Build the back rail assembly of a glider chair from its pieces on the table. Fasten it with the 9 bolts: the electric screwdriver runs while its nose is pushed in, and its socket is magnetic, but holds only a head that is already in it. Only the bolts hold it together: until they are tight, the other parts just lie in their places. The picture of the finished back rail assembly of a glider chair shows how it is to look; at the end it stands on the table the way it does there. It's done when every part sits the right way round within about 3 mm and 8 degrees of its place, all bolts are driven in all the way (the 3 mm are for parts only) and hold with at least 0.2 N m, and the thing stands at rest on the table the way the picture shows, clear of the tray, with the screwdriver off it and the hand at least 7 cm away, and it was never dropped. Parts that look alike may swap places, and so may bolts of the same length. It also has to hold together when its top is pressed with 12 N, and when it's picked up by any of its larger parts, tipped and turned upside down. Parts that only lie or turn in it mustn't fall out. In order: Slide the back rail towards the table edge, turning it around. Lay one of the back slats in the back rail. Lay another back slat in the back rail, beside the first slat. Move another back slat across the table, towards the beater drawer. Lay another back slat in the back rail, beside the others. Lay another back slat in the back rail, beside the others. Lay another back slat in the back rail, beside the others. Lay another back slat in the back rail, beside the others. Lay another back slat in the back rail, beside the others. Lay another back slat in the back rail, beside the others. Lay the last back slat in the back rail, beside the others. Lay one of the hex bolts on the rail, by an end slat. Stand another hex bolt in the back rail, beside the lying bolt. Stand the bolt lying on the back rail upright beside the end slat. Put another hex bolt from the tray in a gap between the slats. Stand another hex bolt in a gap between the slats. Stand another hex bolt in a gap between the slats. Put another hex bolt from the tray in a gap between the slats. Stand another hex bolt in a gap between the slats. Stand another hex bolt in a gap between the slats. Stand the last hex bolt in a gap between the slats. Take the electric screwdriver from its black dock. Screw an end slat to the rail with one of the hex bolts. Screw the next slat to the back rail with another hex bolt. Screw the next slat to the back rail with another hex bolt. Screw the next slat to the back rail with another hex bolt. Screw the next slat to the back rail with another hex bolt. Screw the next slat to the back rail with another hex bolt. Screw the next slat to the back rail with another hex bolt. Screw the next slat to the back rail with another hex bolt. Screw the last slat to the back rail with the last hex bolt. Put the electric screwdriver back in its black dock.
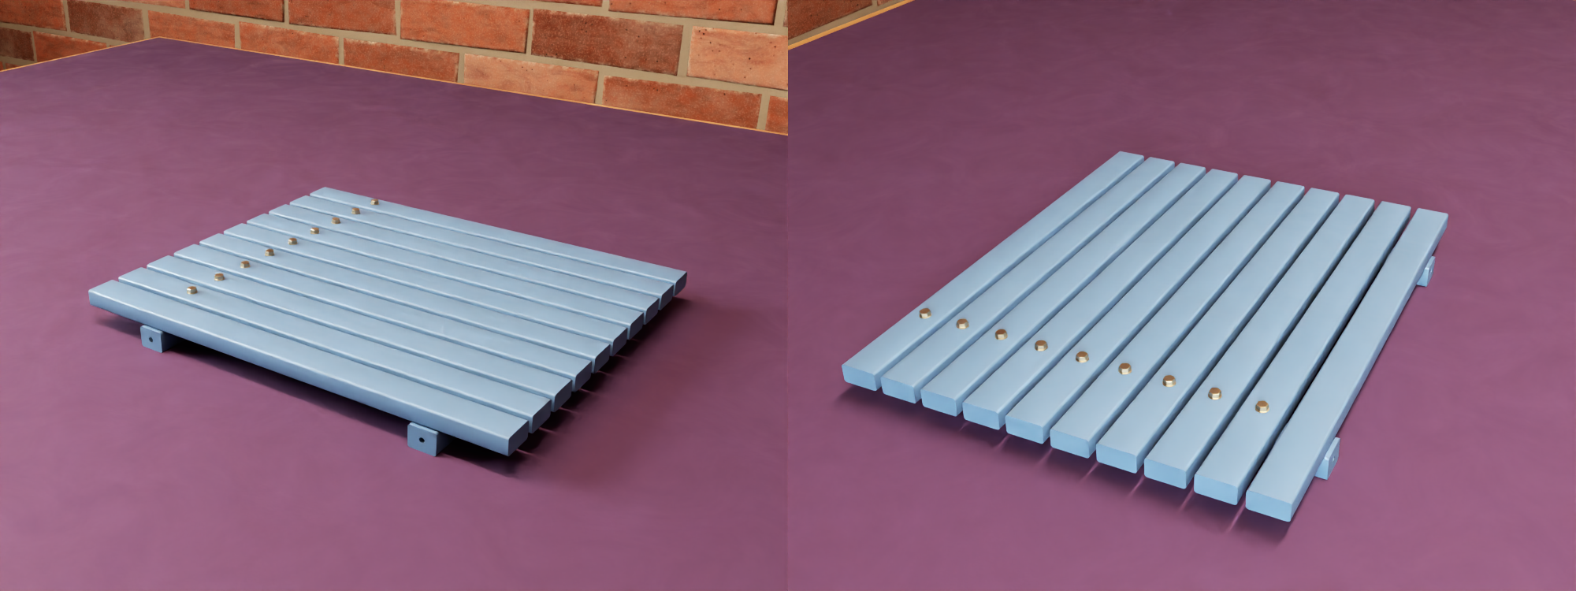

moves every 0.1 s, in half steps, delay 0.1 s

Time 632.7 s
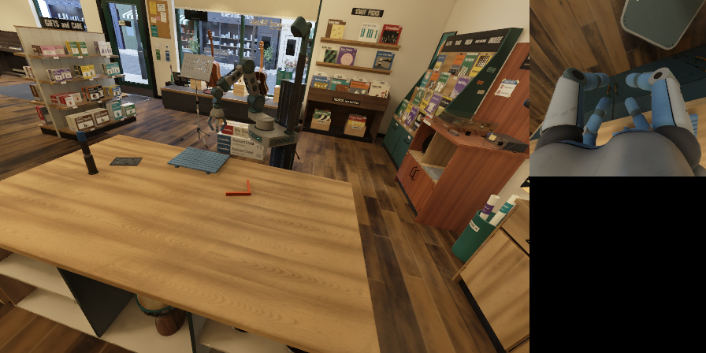C530 R424646662500600501514501401046t500468657i532500657m500532657r468500658e472536690

B486501418
R501500498500500500500 B487501420
R500500496 B487501422
R498500493500498500500 B487501424
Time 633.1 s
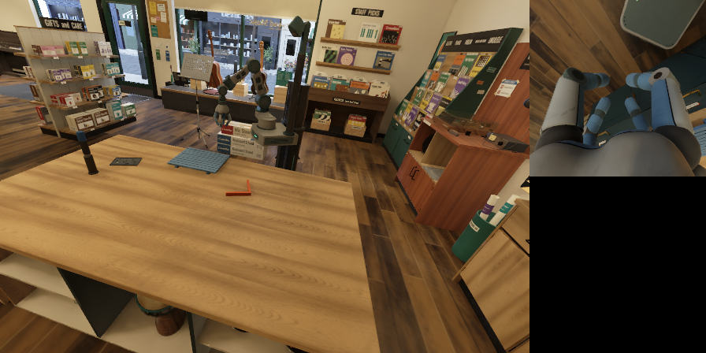C530 R430646694500600501485501401046t500468657i532500657m500532657r468500658e486536709

R500500492 B488501427
R498500489500498500500 B488501431
R496500487500496500500 B489501435
R497498488500496500500 B490501440
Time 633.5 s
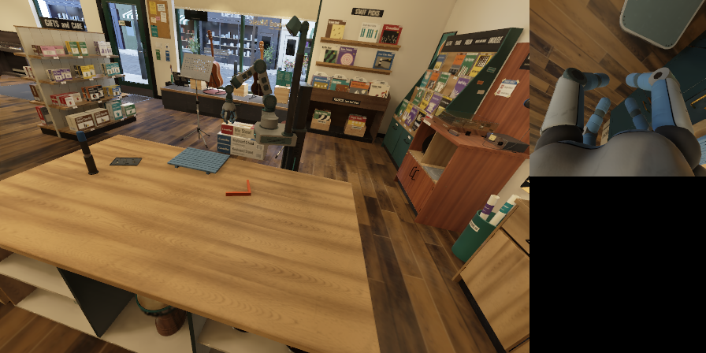C530 R440646713500600500467501406046t500468657i532500657m500532657r468500658e496536717

R494500486500496500500 B491501445
R494500484500496500500 B491501450
R493500484500496500500 B492501455
R492500485500494500500 B494501462
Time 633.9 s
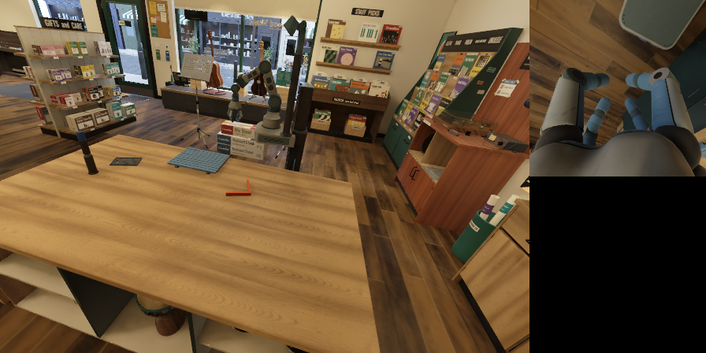C530 R450646727500600500454500411046t500468657i532500657m500532657r468500658e506536723

R490500483500494500500 B495501468
R489500482500494500500 B496501474
R490500481500494500500 B497501480
R488500480500494500500 B498501487
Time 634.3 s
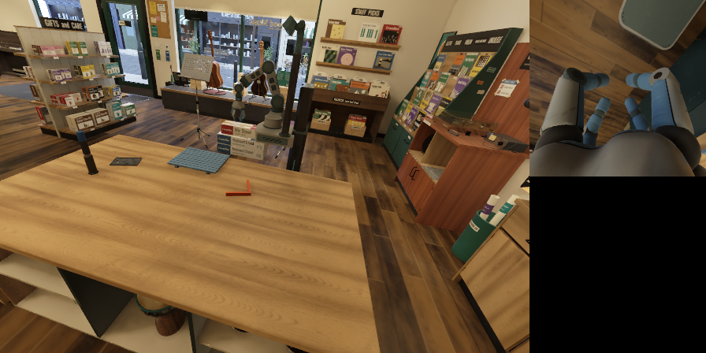C530 R457646733500600500448500414046t500468657i532500657m500532657r468500658e512536725

R487500480500494500500
R490500482500494500500 B502501499
R490500486500496500500 B507501500
R491500490 B514501499
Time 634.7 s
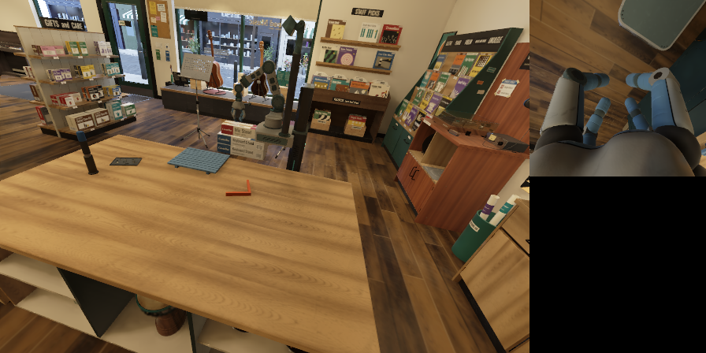C530 R455646730500600501451501413046t500468657i532500657m500532657r468500658e510536725

R495500495500498500500 B522500498
R498500502 B528500496
R501500506 B534500496
R503500503500502500500 B540500496
